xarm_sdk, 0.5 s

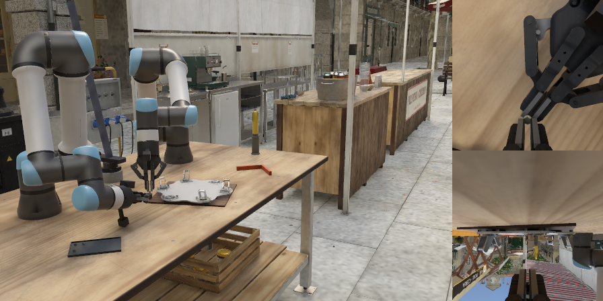R 428 -271 75, 0 96 -26, -100 0 0, 3. L 420 -238 109, 13 -18 -97, -81 -59 0, 6. Camera 1423 -1412 576, -49 84 -23, 86 50 -2
right.set_servo_cartesian([427.7, -270.7, 74.7, 179.9, 74.7, -90.0])
right.set_gripper_position(26)
left.set_servo_cartesian([420.3, -237.8, 108.9, -180.0, -13.2, -54.0])
left.set_gripper_position(55)

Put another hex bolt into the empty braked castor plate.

right.set_servo_cartesian([427.8, -270.6, 74.8, 179.7, 74.6, -90.1])
right.set_gripper_position(175)
left.set_servo_cartesian([420.3, -237.9, 108.8, -180.0, -13.2, -54.0])
left.set_gripper_position(0)
